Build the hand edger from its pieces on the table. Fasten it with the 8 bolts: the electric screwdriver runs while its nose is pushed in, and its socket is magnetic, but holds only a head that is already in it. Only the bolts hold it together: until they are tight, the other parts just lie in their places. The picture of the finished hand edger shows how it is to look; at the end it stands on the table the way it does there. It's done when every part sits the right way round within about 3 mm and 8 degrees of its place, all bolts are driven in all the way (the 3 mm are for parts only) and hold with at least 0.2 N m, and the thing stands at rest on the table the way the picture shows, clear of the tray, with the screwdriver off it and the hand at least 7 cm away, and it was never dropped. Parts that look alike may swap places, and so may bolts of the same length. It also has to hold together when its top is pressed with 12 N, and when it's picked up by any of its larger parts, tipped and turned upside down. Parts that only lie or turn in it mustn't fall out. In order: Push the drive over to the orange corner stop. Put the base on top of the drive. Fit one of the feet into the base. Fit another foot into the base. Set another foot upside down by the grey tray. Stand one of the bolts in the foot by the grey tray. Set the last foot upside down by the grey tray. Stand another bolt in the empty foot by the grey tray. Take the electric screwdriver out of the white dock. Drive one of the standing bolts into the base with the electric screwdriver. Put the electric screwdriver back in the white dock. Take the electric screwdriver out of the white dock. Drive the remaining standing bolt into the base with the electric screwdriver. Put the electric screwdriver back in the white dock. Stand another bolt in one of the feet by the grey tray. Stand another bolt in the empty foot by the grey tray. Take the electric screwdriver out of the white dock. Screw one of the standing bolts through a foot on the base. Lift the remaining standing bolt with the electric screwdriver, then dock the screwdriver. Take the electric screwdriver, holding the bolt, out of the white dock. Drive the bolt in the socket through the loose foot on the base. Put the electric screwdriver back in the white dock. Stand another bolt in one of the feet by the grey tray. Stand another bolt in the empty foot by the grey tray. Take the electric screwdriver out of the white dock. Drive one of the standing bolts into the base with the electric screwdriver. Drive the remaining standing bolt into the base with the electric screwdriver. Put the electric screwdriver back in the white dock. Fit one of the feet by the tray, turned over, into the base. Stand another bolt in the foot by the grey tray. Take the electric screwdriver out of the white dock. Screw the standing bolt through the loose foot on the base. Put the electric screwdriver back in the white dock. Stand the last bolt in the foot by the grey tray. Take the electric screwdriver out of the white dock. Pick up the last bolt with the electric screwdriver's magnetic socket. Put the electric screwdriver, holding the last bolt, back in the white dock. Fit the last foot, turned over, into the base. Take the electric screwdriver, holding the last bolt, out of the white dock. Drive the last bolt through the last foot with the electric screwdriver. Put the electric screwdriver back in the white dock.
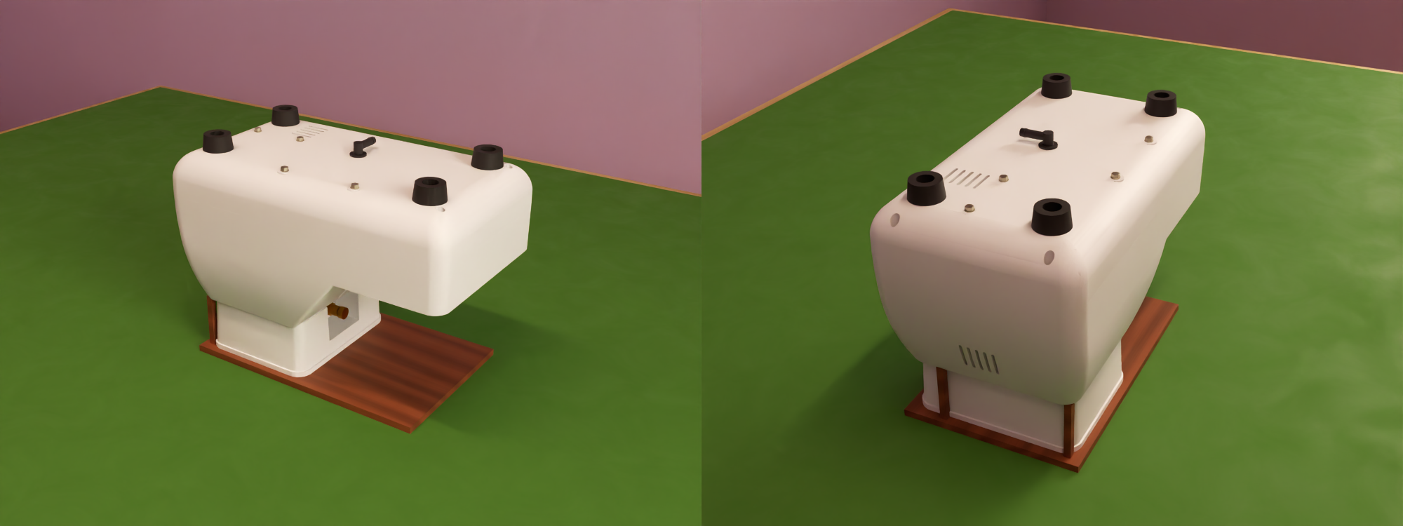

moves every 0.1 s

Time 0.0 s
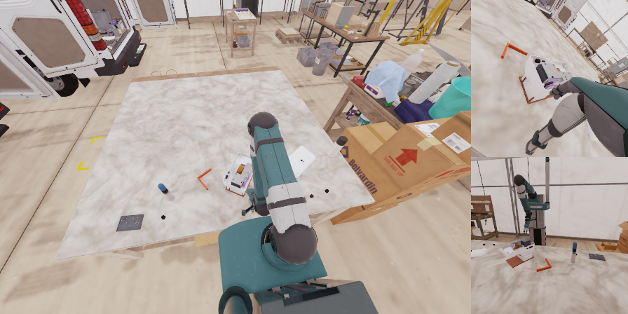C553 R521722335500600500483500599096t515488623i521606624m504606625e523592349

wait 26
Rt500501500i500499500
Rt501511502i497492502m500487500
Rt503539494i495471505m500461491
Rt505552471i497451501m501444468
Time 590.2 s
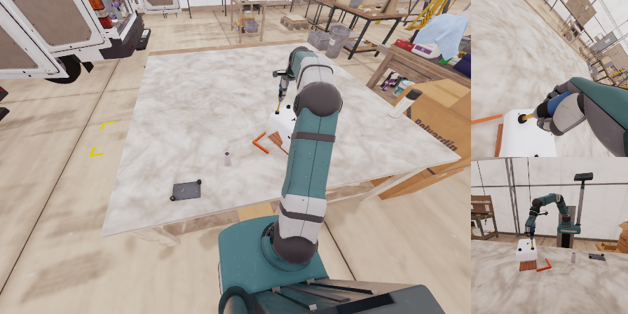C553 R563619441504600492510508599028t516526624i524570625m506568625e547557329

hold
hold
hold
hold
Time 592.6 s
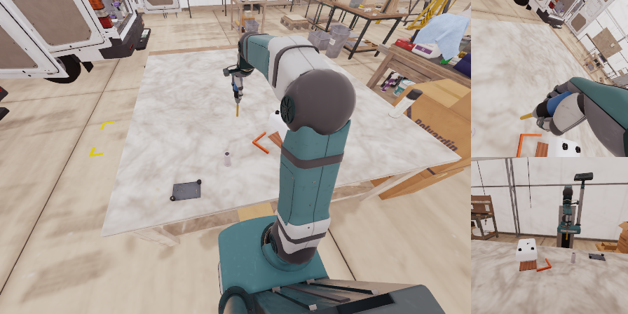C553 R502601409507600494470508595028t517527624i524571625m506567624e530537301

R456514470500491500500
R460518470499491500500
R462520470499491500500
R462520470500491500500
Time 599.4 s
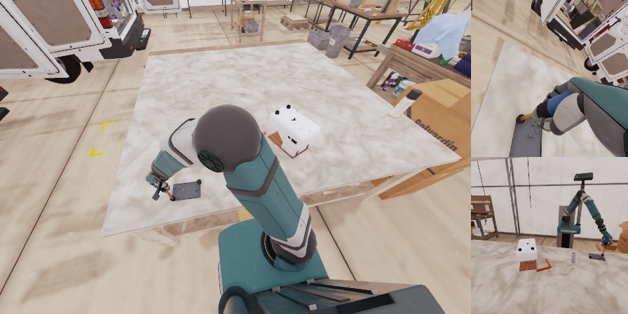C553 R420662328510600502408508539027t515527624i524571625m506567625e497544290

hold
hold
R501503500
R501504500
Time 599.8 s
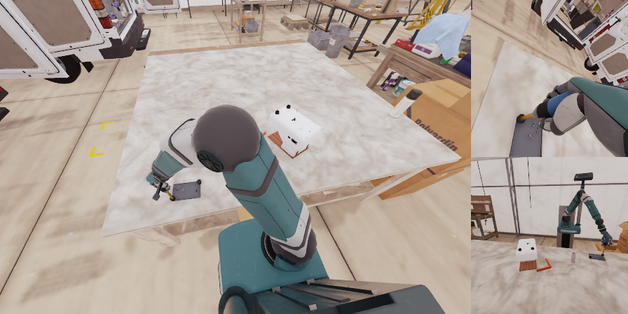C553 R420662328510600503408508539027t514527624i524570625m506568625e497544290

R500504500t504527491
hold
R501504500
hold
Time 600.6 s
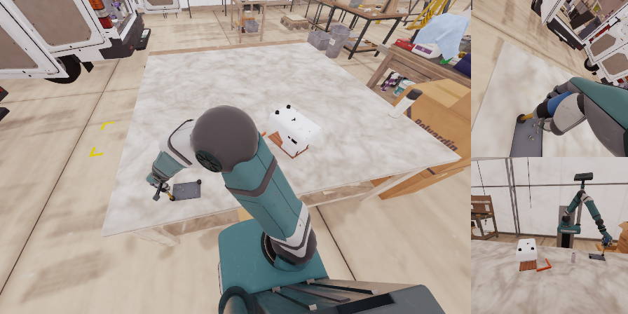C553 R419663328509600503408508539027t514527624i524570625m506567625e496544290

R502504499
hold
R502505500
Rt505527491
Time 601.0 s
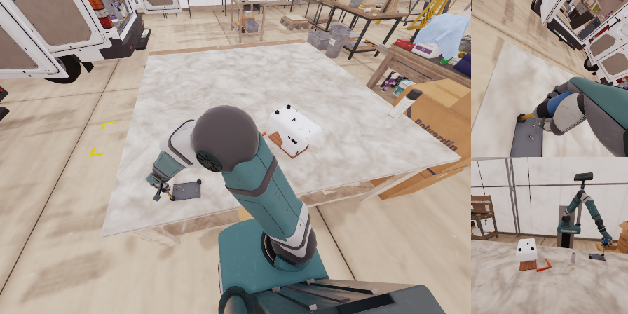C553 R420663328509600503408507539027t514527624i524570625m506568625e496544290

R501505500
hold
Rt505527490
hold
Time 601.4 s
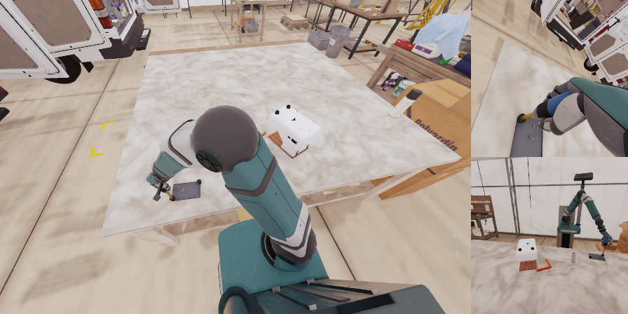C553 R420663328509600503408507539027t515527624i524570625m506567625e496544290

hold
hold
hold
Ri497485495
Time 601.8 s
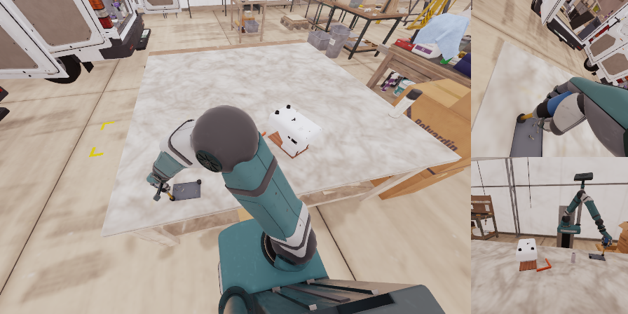C553 R420663328509600503408507539027t515527624i524570625m506567625e496544290

hold
hold
Ri498485496
hold
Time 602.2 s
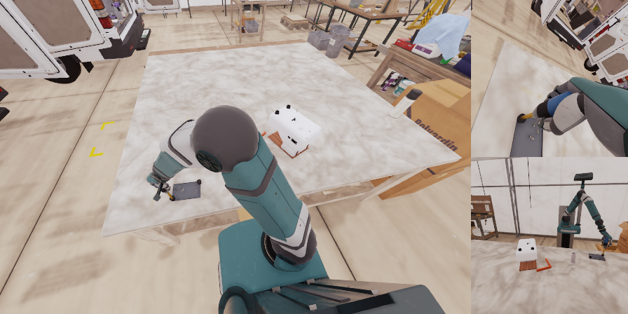C553 R420663328509600503408507539027t515527624i523571625m506567624e496544290

hold
hold
hold
hold
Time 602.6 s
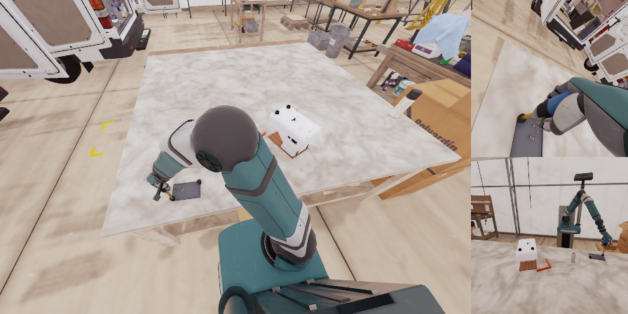C553 R420663328509600503408507539027t515527624i523571625m506567624e496544290

R500504500
R500500500
R501496500
R501495500500500500500
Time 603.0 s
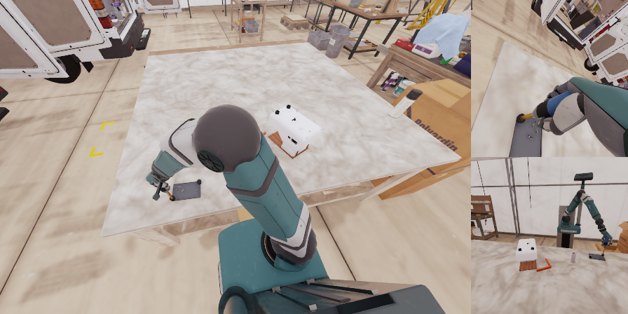C553 R420662328510599503408508539027t516527624i523571625m506567625e497544290

R501495499t503527490
R501492499
R501490499
R501488500
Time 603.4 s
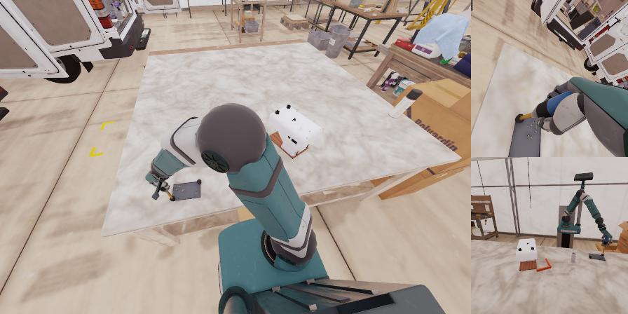C553 R420659328510600503408508539027t516527624i523571625m506567625e499543289

R500486500
R501485499
R501486499
R501491499t502527490
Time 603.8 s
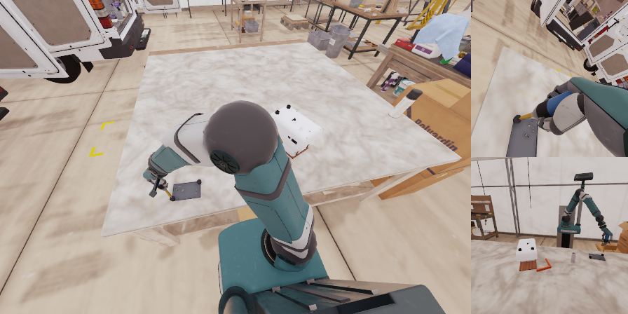C553 R421654328509600503408508539027t516527624i523571625m506567625e502540287

R500496500
hold
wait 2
Rt502527490
hold
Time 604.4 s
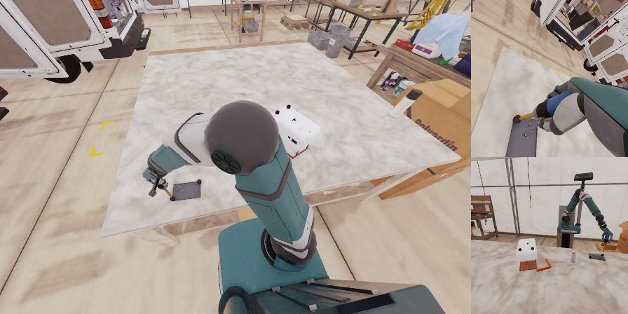C553 R421653328510600503408508539027t516527624i523571625m506567625e502540287

hold
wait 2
Rt502527490
Ri499485496
hold
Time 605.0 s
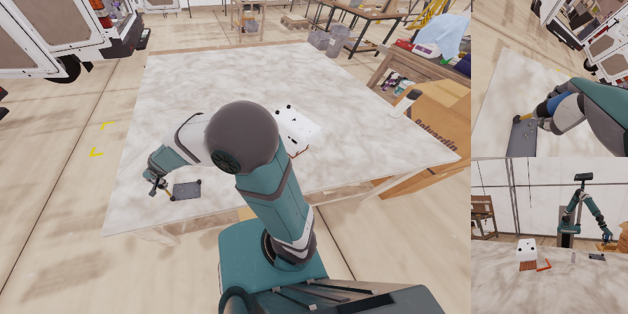C553 R421653328510600503408508539027t515527624i523571625m506567625e502540287

hold
hold
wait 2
Rt502527490
R500496500
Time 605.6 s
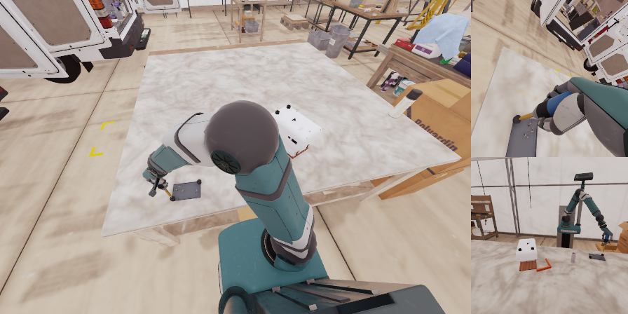C553 R421653328510600503408508539027t515527624i524571625m506567625e502540287

R500491500e501493499
R500483500e500485500
R500477500e499477500
R501473499e499473500
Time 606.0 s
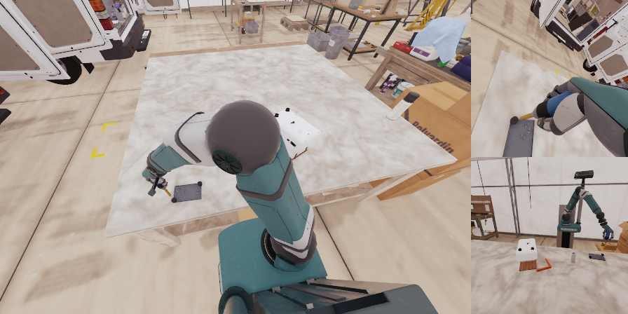C553 R421652328510600503408508539027t515527624i524571625m506567625e503541287

R501469499e499469500
R501467499e498465501
R500467500e496463502
R500469500e494462503
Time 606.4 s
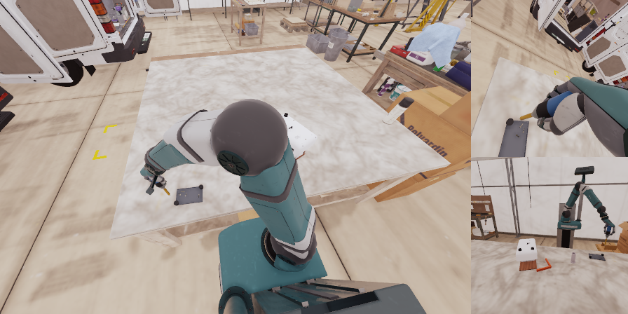C553 R421648328510600503408508539027t515527624i524571625m506567625e504540286

R500472500e492462504
R500477500e491465505
R500484500e490471505
R501492500e491480505
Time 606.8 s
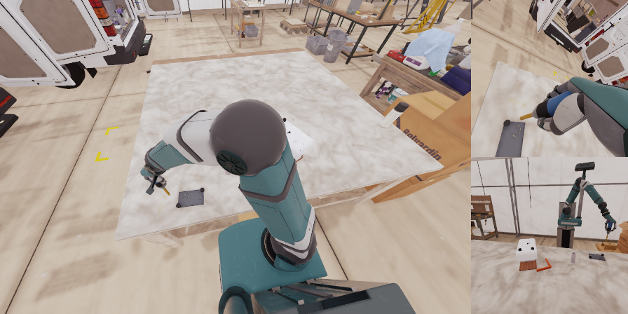C553 R420650328510600503408508539027t515527624i524571625m506567625e504540286

hold
hold
hold
hold
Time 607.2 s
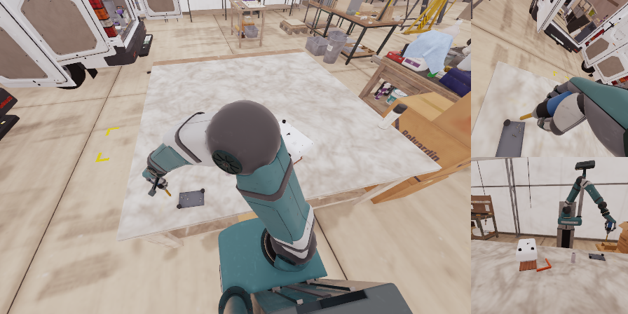C553 R421652328510600503408508539027t515527624i524571625m506567625e503540287

hold
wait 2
R500498499
hold
R501498500
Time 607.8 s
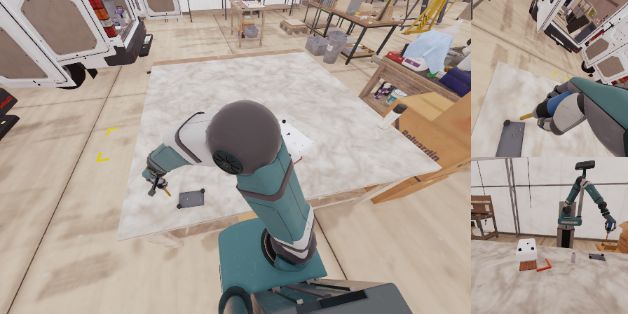C553 R421652328510600503408508539027t515527624i524571625m506567625e503540287

R505497508500502500500
R510495517500504500500i498484496
R517493527500507500500
R524491536500509500500
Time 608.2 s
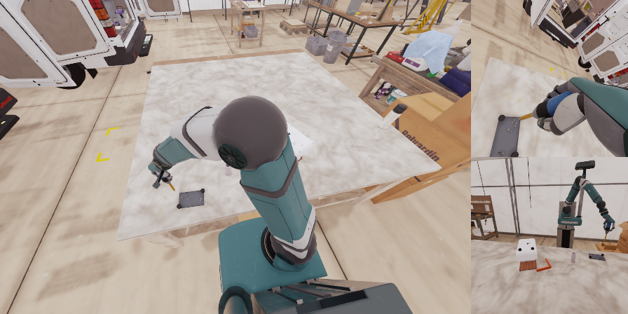C553 R426650336510600502412508546027t515527624i524571625m506567625e505539288

R527489541500510500500
R527488543500511500500
R528488544500511500500
R530488544501510500500
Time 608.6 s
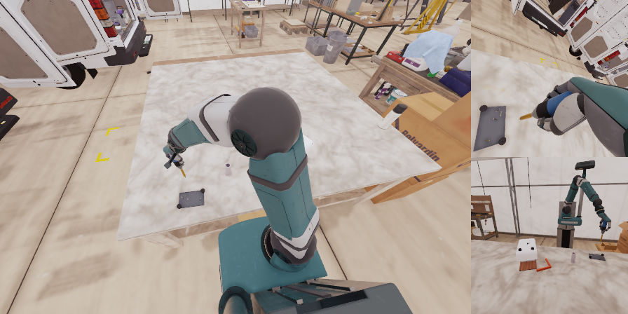C553 R436646352510600500419508558027t515527624i524571625m506567625e510538292

R532487543501510500500
R533487541500511500500
R533488540500511500500
R534488541500510500500
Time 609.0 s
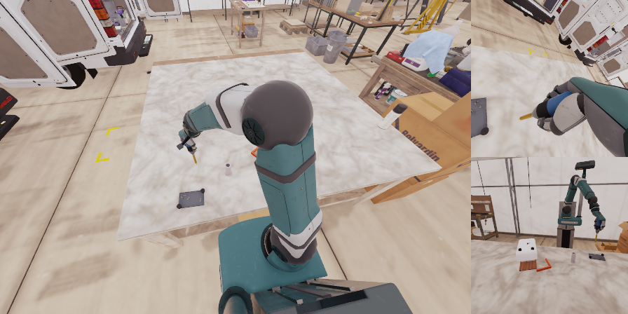C553 R451641371510600498431508572027t515527624i524571625m506567625e514538295

R535489542500510499500
R536490541501510500500
R536491539501510500500
R535491538500509500500
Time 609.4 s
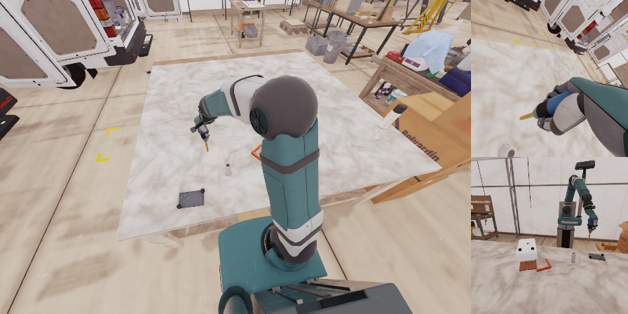C553 R463638385510600497441508580027t515527624i524571625m506567625e518539300

R536491538500509500500
R538491536501509500500
R539491534500509500500
R538489532500509500500
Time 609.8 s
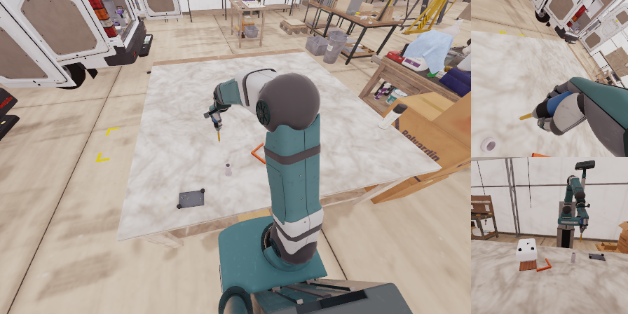C553 R480634402509599495454508589027t515527624i524571625m506567625e521541306

R539490532500509500500
R540490532501509500500
R541490531501509500500
R543491530500509500500
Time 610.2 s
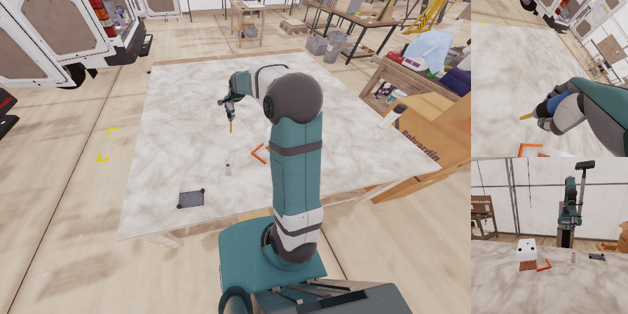C553 R497630416508599494467508594027t515527624i524571625m506567625e525543312

R543492530500508500500t503527490
R542494529501508500500
R543496527501508500500
R546498525501508500500
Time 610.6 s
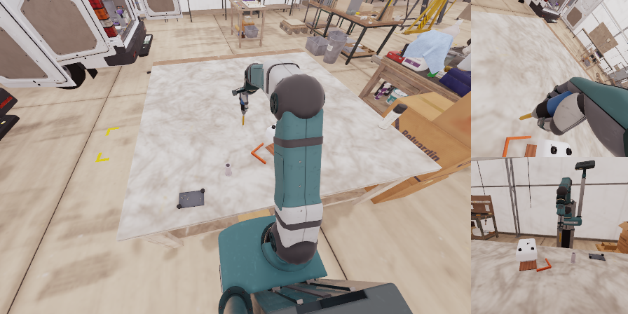C553 R513628426508599493478508597027t515527624i524571625m506567625e530547319

R547501522500508500500
R547502520500508500500
R548503519501508500500
R550504518501508500500
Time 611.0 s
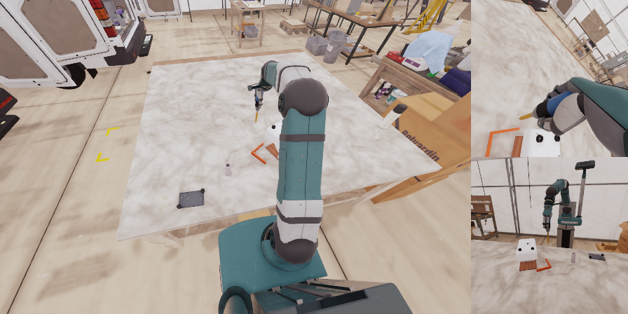C553 R535630436507599492491508599027t515527624i524571625m506567625e537552325

R550506519500508500500
R550506521500507499500
R549506521500507499500t504527490
R548505519501507500500
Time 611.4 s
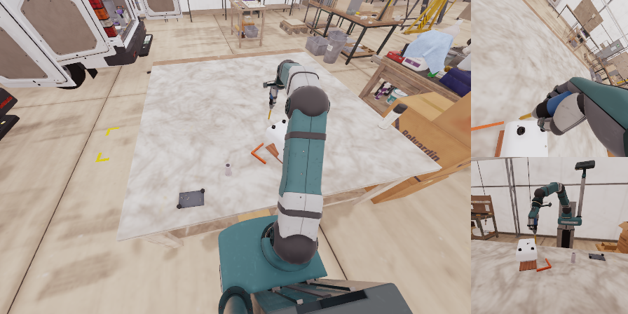C553 R556633445506599491503509600027t515527624i524571625m506567625e544561333

R547506517501507500500
R547507515501507500500
R546506515501506500500
R543505515501505500500
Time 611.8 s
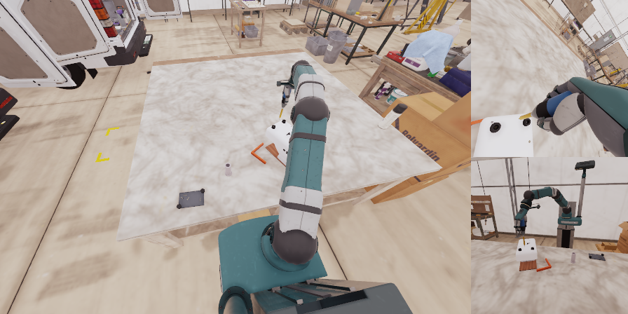C553 R576636452505599491513508599027t516527624i524571625m506567625e553573340

R534504513500504500500
R524502510500503500500
R513500505i497484495
hold
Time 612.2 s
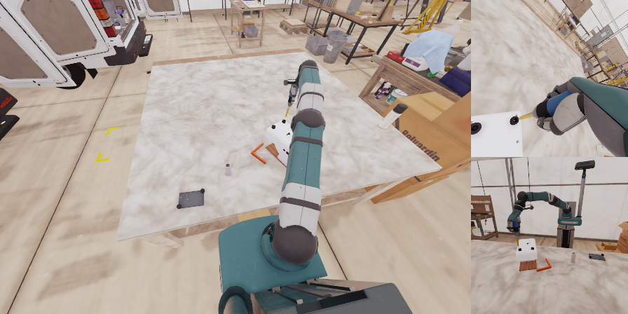C553 R585637455505599490516509598027t516527624i523571625m506567625e558587346

R501498500m501490497
hold
Rt502527491
hold
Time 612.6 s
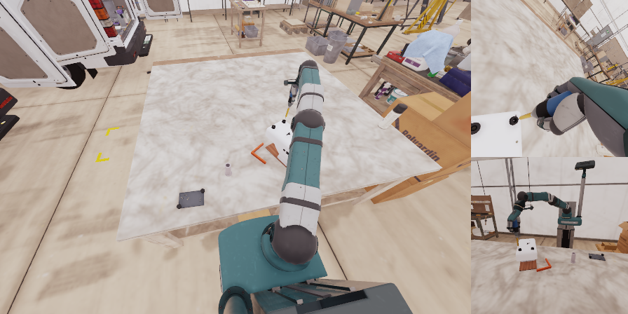C553 R585638456505599490516509598027t516527624i523571625m507567625e558588346

Rt502527490
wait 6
Ri498485496
hold
hold
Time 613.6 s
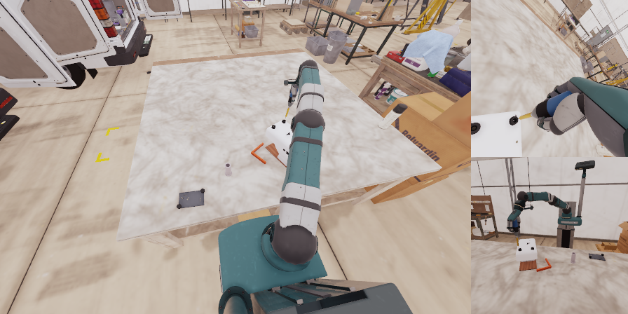C553 R585637456505599491516508598027t516527624i523571625m507567625e558588346

hold
hold
Rt501527490
hold
R495497498
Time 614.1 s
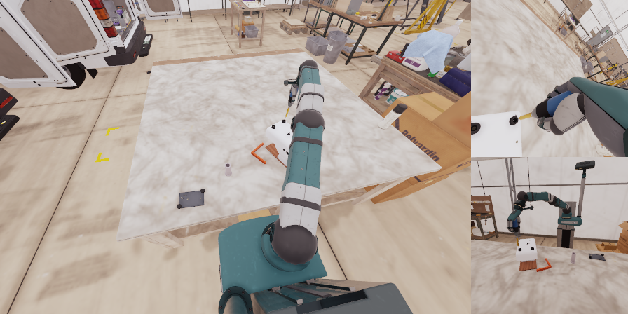C553 R585637456505599491516508598027t515527624i523571625m507567625e558588346

R486494495500498500500
R475491490500496500500
R465489485501495500500
R458487482500494500500m499490496
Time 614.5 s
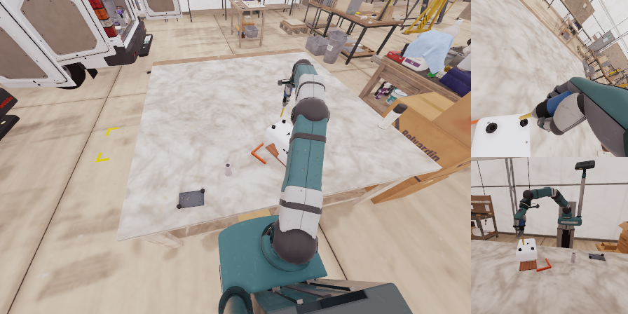C553 R573634451506599492510508599027t515527624i523571625m507567625e553574341

R455486482500494500500
R453487482500493500500
R452491480500493500500
R453495476500493500500
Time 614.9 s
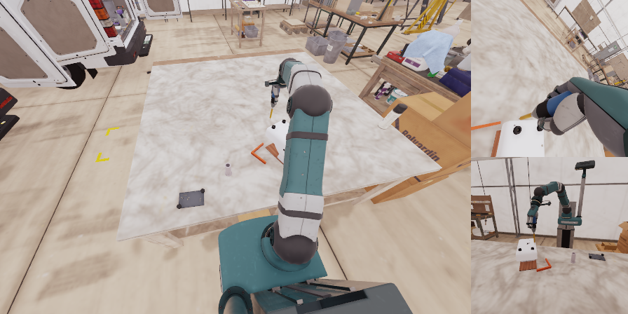C553 R553630443507599493500507600027t515527624i523571625m506567625e545560332

R453499473499493500500
R454504472499493500500
R457510473499493500500
R460514474500493500500
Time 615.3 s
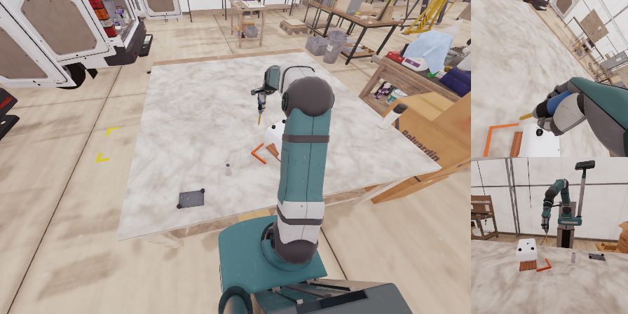C553 R535633431508599493489508599027t515527624i523571625m506567625e538551323

R462516473500493500500
R462517471499493500500
R461519470499493500500i499485496
R462520469500493500500
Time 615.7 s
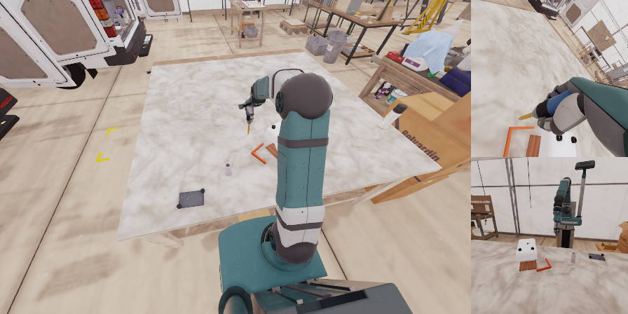C553 R521640420509599494480508598026t515527624i523571625m506567625e533546317

R465521469500493500500
R468520468500493500500t503526491
R470519466500493500500
R470519465500493500500
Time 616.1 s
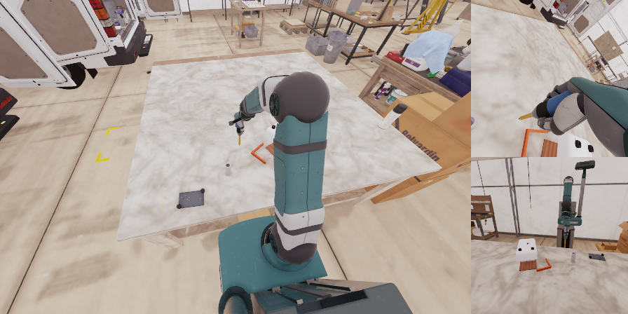C553 R507650407510599496469507595026t515527624i524570625m506567625e528543312

R470520464499492500500
R471521464499492500500
R473521464500493500500
R477518467500493500500
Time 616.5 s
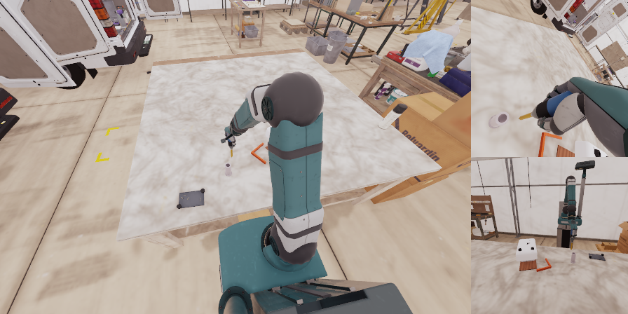C553 R494660390511599497457507590026t515527624i524570625m506567625e524542309

R482512475500495500500
R488506485500497500500
R494502494
hold
